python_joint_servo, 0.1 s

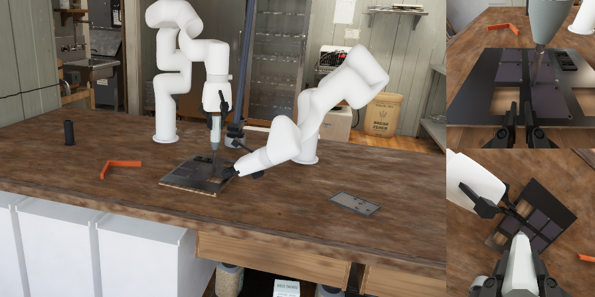R joints 41 2 4 116 1 62 13, 392 13 218, -1 1 -100, 54 -84 -1, 34. L joints 126 -48 -113 143 43 20 -132, 420 81 42, -7 -84 -54, -100 8 1, 12. Camera 1652 373 604, -91 -24 -35, -27 96 5
right.servo_j([0.723, 0.035, 0.074, 2.031, 0.011, 1.074, 0.220])
right.gripper.move(0.034)
left.servo_j([2.196, -0.846, -1.971, 2.488, 0.756, 0.346, -2.307])
left.gripper.move(0.012)

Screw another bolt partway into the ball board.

right.servo_j([0.723, 0.034, 0.075, 2.045, 0.007, 1.056, 0.223])
right.gripper.move(0.000)
left.servo_j([2.203, -0.851, -1.977, 2.488, 0.757, 0.334, -2.309])
